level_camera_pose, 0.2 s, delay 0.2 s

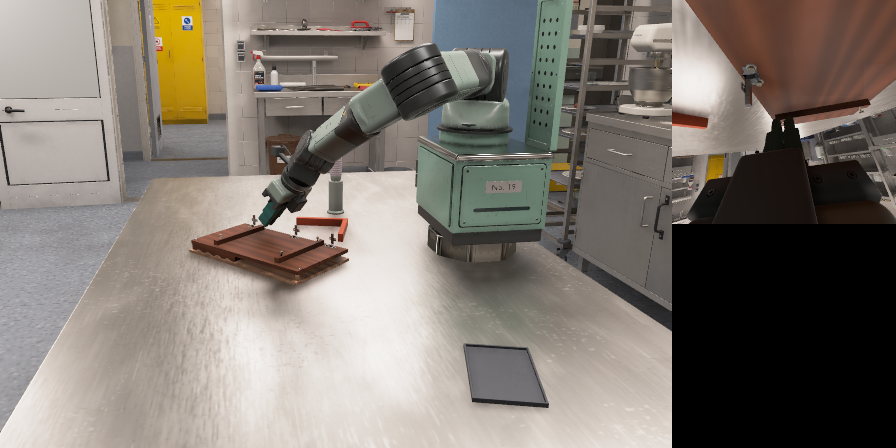R -155 380 1298, -52 75 40, -61 0 -79, 6. Camera 443, 0 29 96, 100 0 0
R461595575448575540439500421006

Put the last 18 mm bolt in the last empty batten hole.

R460595575448576540439500421003
